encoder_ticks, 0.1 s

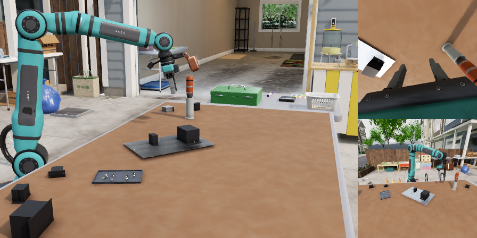R joints -28 2 102 -5 65 19, 644 297 172, 22 4 -97, -19 98 0, 60. Camera 1116 -1372 475, -25 94 -25, 97 26 0
1725,2065,3204,1996,2782,2262,60

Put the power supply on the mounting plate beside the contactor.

1664,2044,3238,1990,2707,2221,60
